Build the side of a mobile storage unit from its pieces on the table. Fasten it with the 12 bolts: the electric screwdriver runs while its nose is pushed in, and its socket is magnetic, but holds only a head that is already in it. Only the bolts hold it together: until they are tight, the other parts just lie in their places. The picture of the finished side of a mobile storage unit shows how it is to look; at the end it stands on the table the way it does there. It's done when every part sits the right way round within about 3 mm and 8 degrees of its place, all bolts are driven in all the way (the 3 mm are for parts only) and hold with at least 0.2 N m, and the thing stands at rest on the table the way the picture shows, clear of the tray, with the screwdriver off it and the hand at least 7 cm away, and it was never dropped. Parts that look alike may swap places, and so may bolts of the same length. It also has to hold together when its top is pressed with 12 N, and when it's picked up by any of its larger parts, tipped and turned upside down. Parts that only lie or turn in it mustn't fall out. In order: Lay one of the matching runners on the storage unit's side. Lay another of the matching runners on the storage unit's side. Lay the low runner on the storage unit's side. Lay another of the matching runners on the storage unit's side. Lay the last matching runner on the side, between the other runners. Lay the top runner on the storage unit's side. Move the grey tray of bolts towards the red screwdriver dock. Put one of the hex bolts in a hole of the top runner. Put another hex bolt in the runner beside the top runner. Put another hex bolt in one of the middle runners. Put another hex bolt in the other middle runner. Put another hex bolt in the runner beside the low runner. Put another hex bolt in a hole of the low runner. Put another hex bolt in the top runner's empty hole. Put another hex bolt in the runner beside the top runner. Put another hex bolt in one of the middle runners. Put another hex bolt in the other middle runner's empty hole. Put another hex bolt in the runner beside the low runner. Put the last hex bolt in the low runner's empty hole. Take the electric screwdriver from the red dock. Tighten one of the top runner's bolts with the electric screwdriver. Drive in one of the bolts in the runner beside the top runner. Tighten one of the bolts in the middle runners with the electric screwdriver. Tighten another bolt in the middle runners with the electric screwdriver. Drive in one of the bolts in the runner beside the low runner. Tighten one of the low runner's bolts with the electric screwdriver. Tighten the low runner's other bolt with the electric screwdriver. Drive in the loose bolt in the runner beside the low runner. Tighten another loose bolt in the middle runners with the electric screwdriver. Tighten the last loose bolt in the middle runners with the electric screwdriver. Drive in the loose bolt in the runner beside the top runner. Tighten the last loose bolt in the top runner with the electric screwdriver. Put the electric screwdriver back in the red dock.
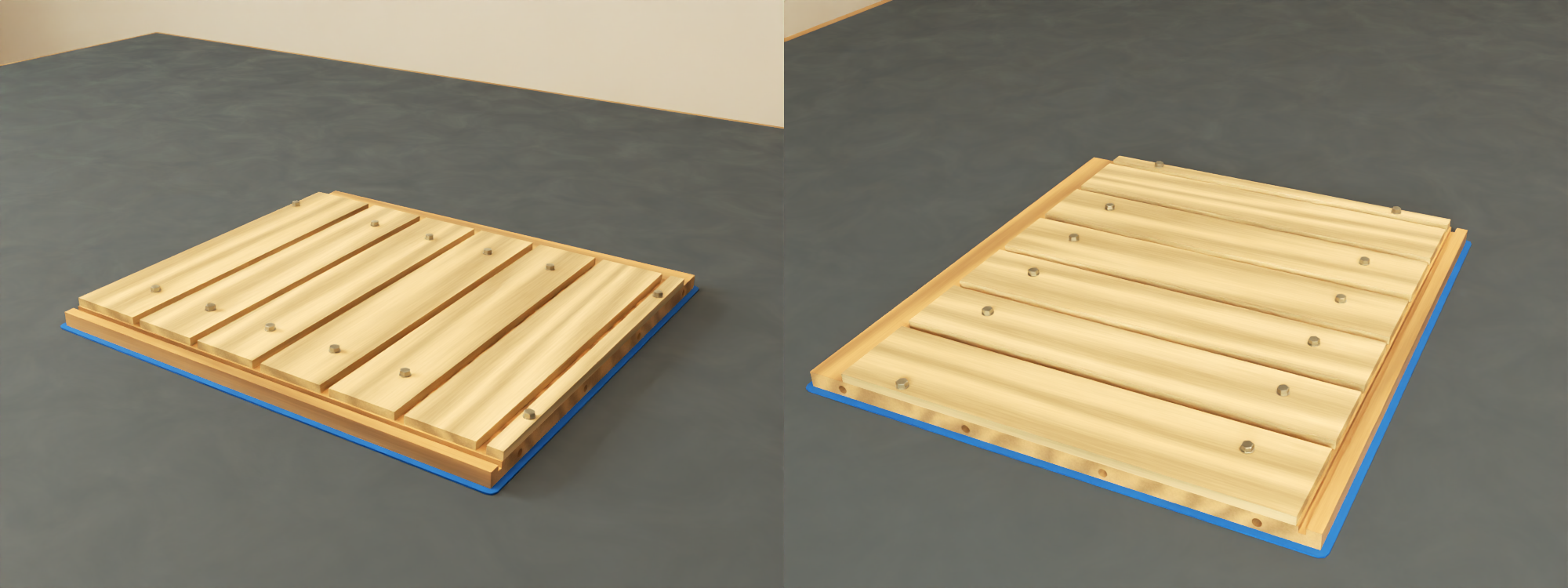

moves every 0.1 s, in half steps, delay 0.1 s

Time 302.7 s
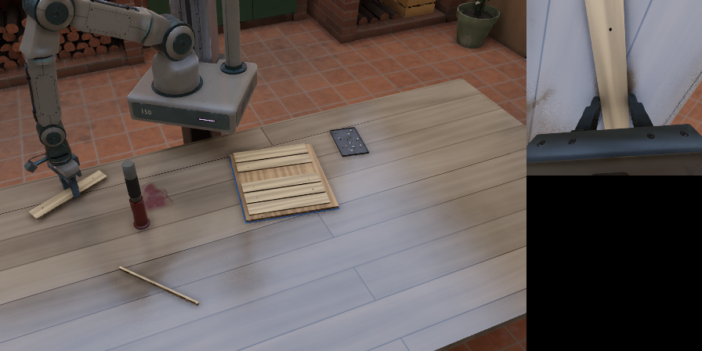C541 R349767541499600499425500566042e369624552

R514434488500492500500
R520420482500490500500
R528412478500488500500
R532408476501486498500
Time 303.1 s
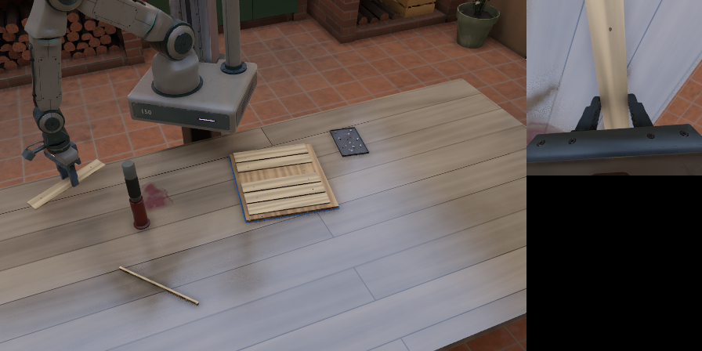C541 R353751537499600499420500560042e380610555

R538406473501484498500
R540406474502484501500
R538408477502486501500
R541410480500484500500
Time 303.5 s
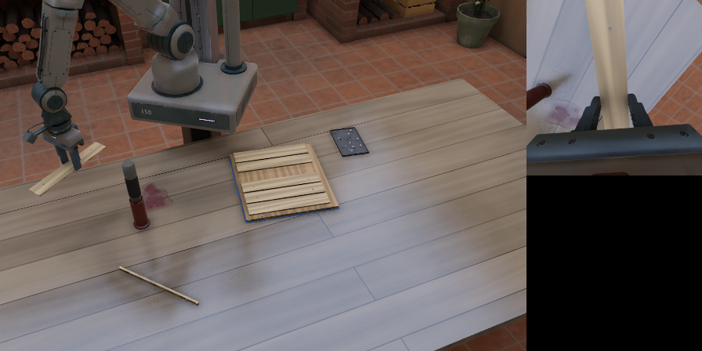C541 R362730531498600499414499551042e396596562

R545412480501482498500
R552416475501478498500
R556424468500474500500
R561432465500470500500
